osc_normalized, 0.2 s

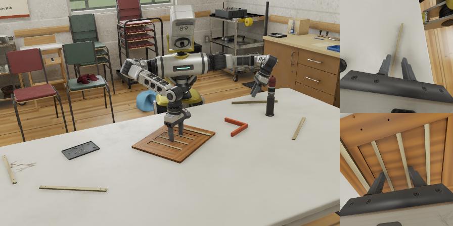R 540 -116 19, 0 0 -100, 71 -71 0, 63. L 196 388 58, -7 -41 -91, -99 16 0, 30. Base. Camera 1919 -301 734, -91 11 -39, 14 99 -5

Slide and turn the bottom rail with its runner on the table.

[-0.102, 0.026, 0.001, 0.002, 0.005, -0.330, 0.05, 0.000, 0.000, 0.000, 0.000, 0.000, 0.000, 0.46, 0.000, 0.000, 0.000]
